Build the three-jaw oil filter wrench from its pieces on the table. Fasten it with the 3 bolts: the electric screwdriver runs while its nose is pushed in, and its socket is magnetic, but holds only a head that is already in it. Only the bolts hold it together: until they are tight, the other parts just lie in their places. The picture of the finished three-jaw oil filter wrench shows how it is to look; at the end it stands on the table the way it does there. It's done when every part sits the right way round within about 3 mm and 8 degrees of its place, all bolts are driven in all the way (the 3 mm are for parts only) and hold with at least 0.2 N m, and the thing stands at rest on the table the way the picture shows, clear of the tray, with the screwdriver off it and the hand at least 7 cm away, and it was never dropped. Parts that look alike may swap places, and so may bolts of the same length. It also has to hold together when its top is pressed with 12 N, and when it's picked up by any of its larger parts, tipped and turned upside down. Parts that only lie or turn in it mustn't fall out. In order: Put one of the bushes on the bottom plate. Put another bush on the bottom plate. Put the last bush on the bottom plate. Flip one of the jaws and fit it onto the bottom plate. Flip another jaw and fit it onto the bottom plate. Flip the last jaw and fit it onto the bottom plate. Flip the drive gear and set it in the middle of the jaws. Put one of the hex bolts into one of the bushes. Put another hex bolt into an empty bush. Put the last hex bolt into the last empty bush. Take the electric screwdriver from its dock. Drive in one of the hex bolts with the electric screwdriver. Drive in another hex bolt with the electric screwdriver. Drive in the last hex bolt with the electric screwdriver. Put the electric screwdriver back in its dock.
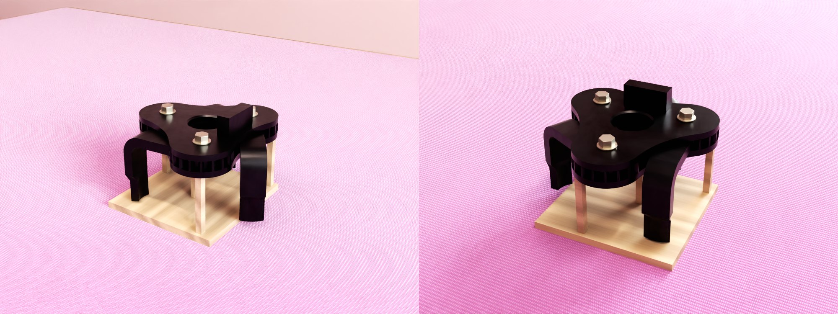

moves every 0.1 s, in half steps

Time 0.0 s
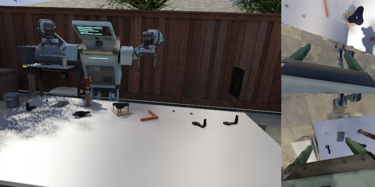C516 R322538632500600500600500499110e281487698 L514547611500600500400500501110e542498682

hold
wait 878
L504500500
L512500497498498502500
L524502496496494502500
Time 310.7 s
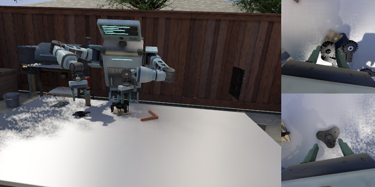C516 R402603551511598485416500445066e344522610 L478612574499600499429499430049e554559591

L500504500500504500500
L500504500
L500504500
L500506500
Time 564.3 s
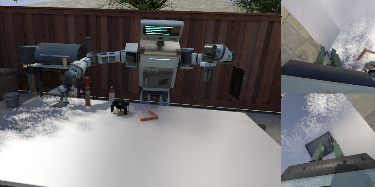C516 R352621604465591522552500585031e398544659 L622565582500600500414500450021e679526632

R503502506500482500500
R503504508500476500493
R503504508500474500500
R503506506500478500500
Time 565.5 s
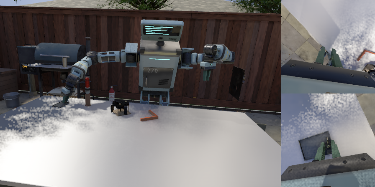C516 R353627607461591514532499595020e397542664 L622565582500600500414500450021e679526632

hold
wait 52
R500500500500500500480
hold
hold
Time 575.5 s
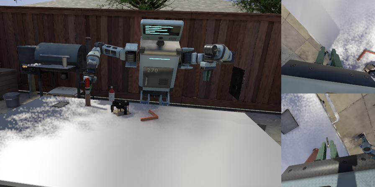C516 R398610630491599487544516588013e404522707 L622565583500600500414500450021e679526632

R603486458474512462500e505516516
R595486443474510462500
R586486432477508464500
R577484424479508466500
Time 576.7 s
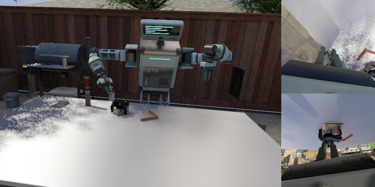C516 R451600585552566446569505572013e397535682 L622565582500600500414500450021e679526632

R551500443487504469500
R538512454
R527520469
R515522485498500500500
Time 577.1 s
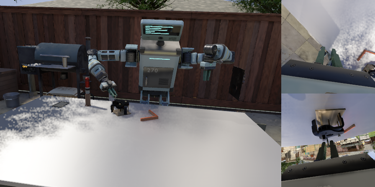C516 R460602575559556441571500571013e397538670 L622565582500600500414500450021e679526632

R504518496
R498510500
hold
hold
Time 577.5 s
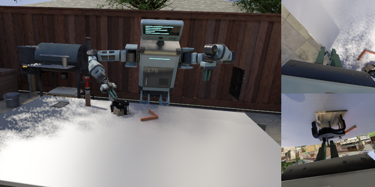C516 R460604574559555441571500571013e397539668 L622565582500600500414500450021e679526632

hold
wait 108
R500504500502500500500
R500506500
R500506502502500500500
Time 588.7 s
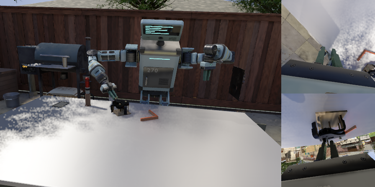C516 R460605574559556441571500571013e397539668 L622565582500600500414500450021e679526632

R500504502
R500504500
R500506498
hold
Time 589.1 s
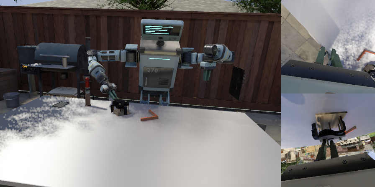C516 R460606574559556442571499571013e397539667 L622565582500600500414500450021e679526632

R500504500
R500504500
R500504500
R500504500
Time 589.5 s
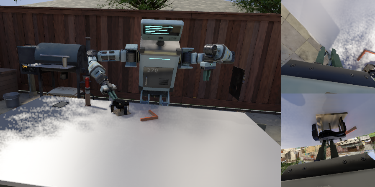C516 R460606574559556442571499571013e397539667 L622565582500600500414500450021e679526632

R500506500
R500508500
R500508500
hold
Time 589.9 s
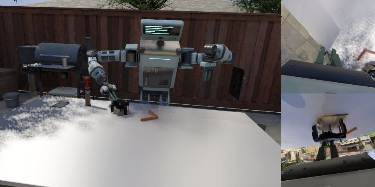C516 R460608574559556442571499571013e397540666 L622565582500600500414500450021e679526632

hold
hold
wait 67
R500500500500500500514
R500500500500500500506
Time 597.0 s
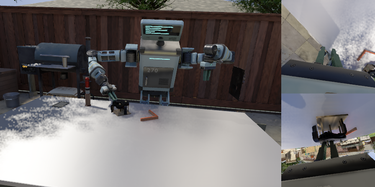C516 R460608574559556442571499571020e397540666 L622565582500600500414500450021e679526632

hold
hold
hold
hold
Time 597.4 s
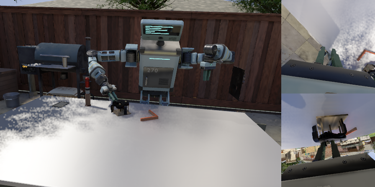C516 R460608574559556442571499571019e397540666 L622565582500600500414500450021e679526632

hold
hold
hold
hold
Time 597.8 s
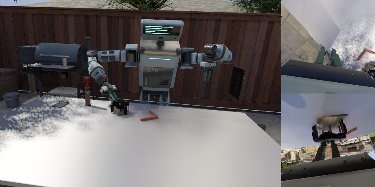C516 R460608574559556442571499571019e397540666 L622565582500600500414500450021e679526632

hold
hold
hold
hold
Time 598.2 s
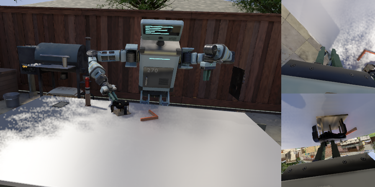C516 R460608574559556442571499571019e397540666 L622565582500600500414500450021e679526632

hold
hold
hold
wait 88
R500498500
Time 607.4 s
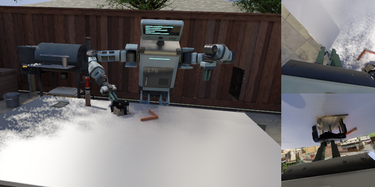C516 R460608574559556442571499571019e397540666 L622565582500600500414500450021e679526632

R500490502
R498478502
R494460503
R490444505
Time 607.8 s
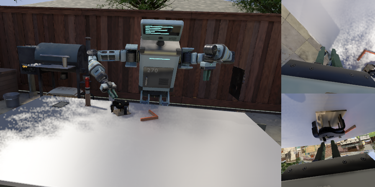C516 R459602575559556442571499571019e397539669 L622565582500600500414500450021e679526632

R487424509
R479414514502498500504e499494552
R463416518502498504500
R450424521505496512504
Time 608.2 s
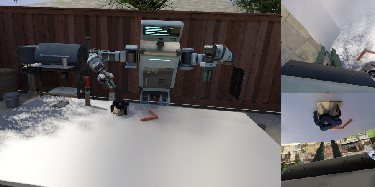C516 R453584578558558443570500571027e397537680 L622565582500600500414500450021e679527632

R440436526511488529500e503496530
R431452531518482542507 Le500496502
R419458536523480548500e499498494
R411462537525478548507 Le500494502
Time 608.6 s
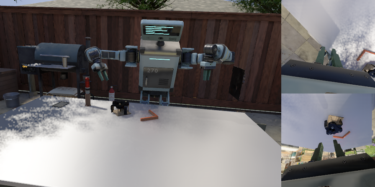C516 R437573585543581459559510580040e397535684 L622565582500600500414500450021e679526632

R407470539527478548500e498502476
R405466537526476546506 Le500492502
R409474537530474543500e498500460
R415470532530472541506
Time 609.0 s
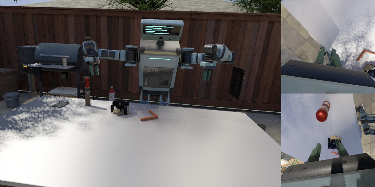C516 R417566594519597482540509591053e397533678 L622565582500600500414500450021e679526632

R427484531532472539500
R436488526527476534500
R446504521518486520500
R457514516509494507500
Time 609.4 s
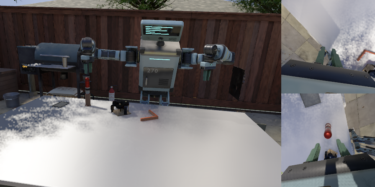C516 R404565599501600499526500596053e397533672 L622565582500600500414500450021e679527632

R475520510
R490520503
R498512498
hold
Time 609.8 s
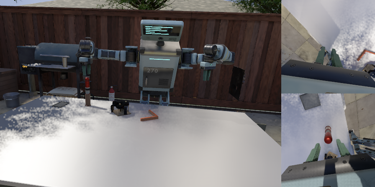C516 R401568600501600500526500597053e396534674 L622565582500600500414500450021e679527632

hold
hold
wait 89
R500504500500500500497
R502512500
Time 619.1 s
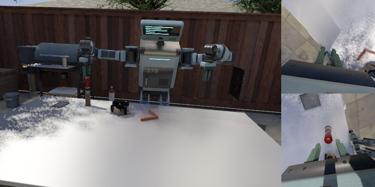C516 R402568600501600500526500597050e396534674 L622565582500600500414500450021e679527632

R502522500500500500496
R502534502
R500544502
R500546502
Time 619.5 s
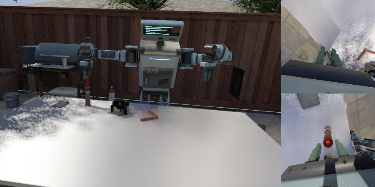C516 R402576600501600500526500597046e396534676 L622565582500600500414500450021e679527632

R500546500
R500546500
R500544500
R500544500
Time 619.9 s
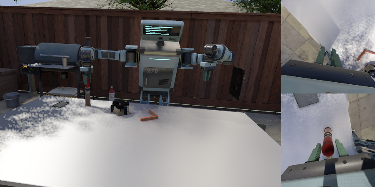C516 R402586600501600500526500597046e397534677 L622565582500600500414500450021e679527632

R500538500
R500528500
R500516500
hold
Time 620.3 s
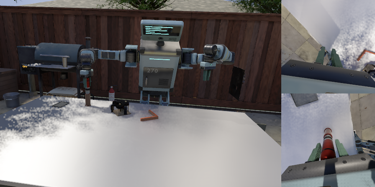C516 R402592600501600500526500597046e396534677 L622565582500600500414500450021e679527632

hold
R500500500500500500460
R500500500500500500460
R500500500500500500460
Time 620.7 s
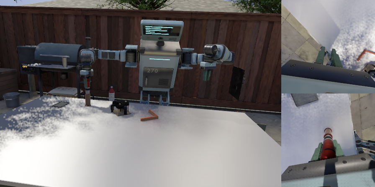C516 R402592600501600500526500597033e397534677 L622565582500600500414500450021e679527632

R500500500
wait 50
R500496500
R498488502
R498472502
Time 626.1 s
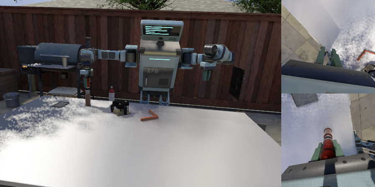C516 R402590600501600500526500597033e397534677 L622565582500600500414500450021e679527632

R500448500
R500428498
R500412500
R502408502
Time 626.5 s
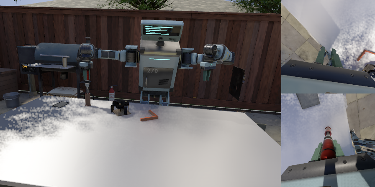C516 R402574600501600500526500597033e397534676 L622565582500600500414500450021e679527632

R504416502
R511430505
R526448516
R549466530500498500500
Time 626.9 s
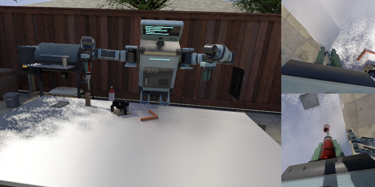C516 R406561603501600500526500597033e396533674 L622565582500600500414500450021e679527632

R569478546500494500500
R581488553500492500500
R587496554500492500500
R589500552502492500500e502506516
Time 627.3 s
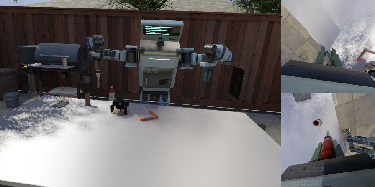C516 R423559614500600500520501598033e397532680 L622565582500600500414500450021e679527632

R593500547502492498500 Le500500500
R596500535502492498500e498502480
R598500513500492498500
R593508485502490500500e500498416
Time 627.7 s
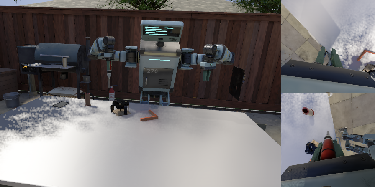C516 R443559619500600500514500599033e397533675 L622565583500600500414500450021e679528632

R579506448502488498500
R563508422500490498500e515494386
R541506408500492500500 Le500504500
R527502401500492500500e525496407
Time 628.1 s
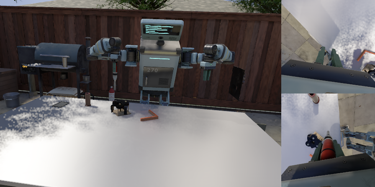C516 R455561602500600501507499600033e400532652 L622565582500600500414500450021e679526632

R519506400500492498500
R517502402498492500500
R516510412498492500500
R515514422498494500500
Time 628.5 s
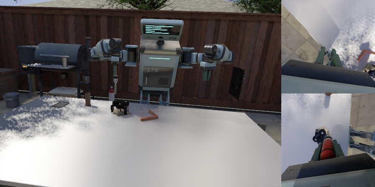C516 R459563582500600501501499600033e407533635 L622565582500600500414500450021e679526632

R512522439e522502460
R508526457
R504522478
R501514490
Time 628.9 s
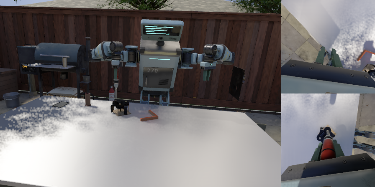C516 R461568574500600501501499600033e410534629 L622565582500600500414500450021e679527632

hold
hold
R500498500
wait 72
R500502500
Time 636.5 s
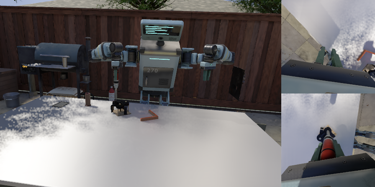C516 R460569574500600501501499600033e410534629 L622565582500600500414500450021e679527632

R502504498
R502506498
R502504498
hold
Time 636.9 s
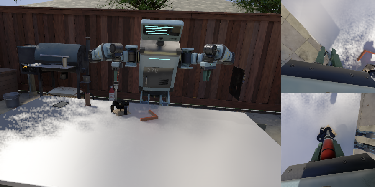C516 R461570574500600501501499600033e410535628 L622565582500600500414500450021e679527632

hold
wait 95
R500502500
R500508500
R500512500
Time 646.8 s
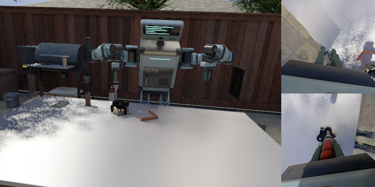C516 R461571574500600501501499600033e410535628 L622565582500600500414500450021e679527632

R500512500
R500512500
R500508500
R500510500
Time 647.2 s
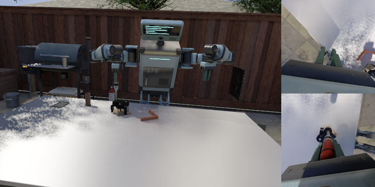C516 R461573574500600501501499600033e410536629 L622565583500600500414500450021e679527632

R500510500
R500510500
R500510500
R500510500
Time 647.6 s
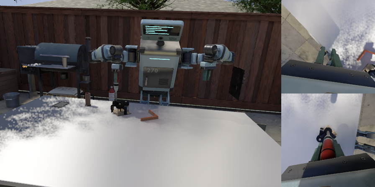C516 R461574574500600500501500600033e410536629 L622565583500600500414500450021e679527632

R500510500
R500510500
R500510500
R500512500
